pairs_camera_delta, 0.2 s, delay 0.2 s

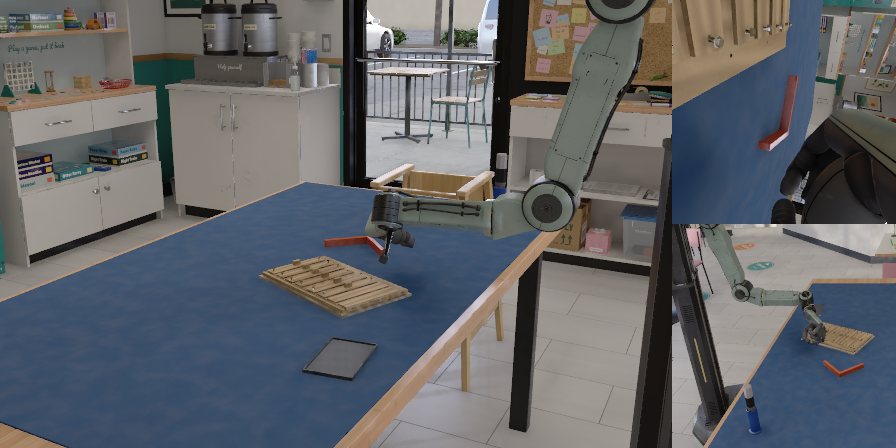R 167 45 1864, 63 35 70, -68 -20 71, 0, tips 22 43 128, 24 69 130, 8 53 90, -13 49 80. Base. Camera 637, -1 -96 -28

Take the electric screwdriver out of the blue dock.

position x=+11 y=-4 z=+11 rotation rx=+0.4 ry=+1.5 rz=+0.2 thumb thumb_x=+0 thumb_y=+1 thumb_z=+0 index index_x=+0 index_y=-1 index_z=+0 middle middle_x=+0 middle_y=+0 middle_z=-1 ring ring_x=+0 ring_y=+0 ring_z=-1 | base forward=+6 left=-1 turn_left=-10.4
